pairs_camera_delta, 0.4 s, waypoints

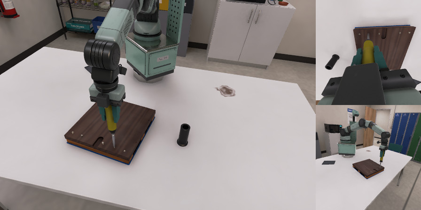R -157 39 667, -6 76 64, -98 -17 11, 30. Camera 684, 5 -76 -65

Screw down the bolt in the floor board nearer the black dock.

position x=-1 y=+1 z=+0 rotation rx=+1.6 ry=-21.9 rz=-18.5 grip=-30
